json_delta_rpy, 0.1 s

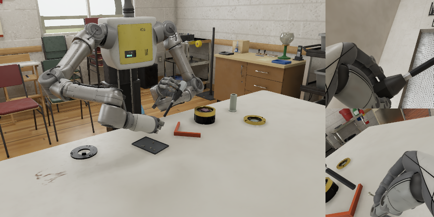R 608 -188 134, -51 71 -49, 83 56 -6, 0, tips 19 46 123, 20 56 124, 7 49 68, -11 46 61. L 554 -37 233, 98 19 -7, -17 62 -77, 27, tips 15 -29 134, 25 -72 135, 7 -72 135, -11 -72 131. Base. Camera 1480 -739 583, -78 52 -35, 56 83 -2

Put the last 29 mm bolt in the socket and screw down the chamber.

{"right": {"position": {"x": 0.9, "y": 0.2, "z": 1.6}, "rotation": {"roll": 0.3, "pitch": 1.0, "yaw": -1.2}}, "left": {"grip": 0.12}}
